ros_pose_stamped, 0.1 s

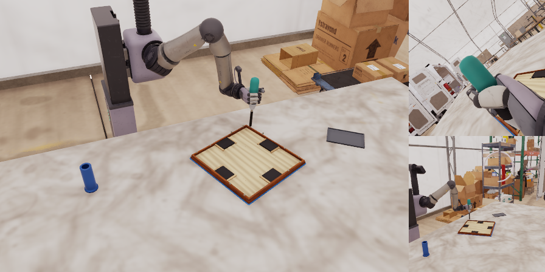R 417 -452 187, 83 -55 11, -56 -82 9, 0, tips 31 50 88, 16 28 64, 5 26 63, -8 23 59. Base. Camera -233 -1495 914, 28 74 -61, 94 -35 0
pose: {position: {x: 0.4171, y: -0.4522, z: 0.1868}, orientation: {x: 0.647, y: -0.164, z: 0.701, w: 0.251}}
gripper: {position: 0.0000}
thumb: {thumb_x: 0.0309, thumb_y: 0.0495, thumb_z: 0.0883}
index: {index_x: 0.0164, index_y: 0.0278, index_z: 0.0645}
middle: {middle_x: 0.0049, middle_y: 0.0257, middle_z: 0.0632}
ring: {ring_x: -0.0076, ring_y: 0.0226, ring_z: 0.0594}
base: {forward: 0.0000, left: 0.0000, turn_left: 0.000}

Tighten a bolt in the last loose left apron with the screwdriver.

pose: {position: {x: 0.4163, y: -0.4507, z: 0.1878}, orientation: {x: 0.647, y: -0.165, z: 0.701, w: 0.249}}
thumb: {thumb_x: 0.0290, thumb_y: 0.0609, thumb_z: 0.0818}
index: {index_x: 0.0163, index_y: 0.0359, index_z: 0.0417}
middle: {middle_x: 0.0050, middle_y: 0.0397, middle_z: 0.0472}
ring: {ring_x: -0.0084, ring_y: 0.0347, ring_z: 0.0424}
base: {forward: 0.0001, left: 0.0000, turn_left: 0.000}
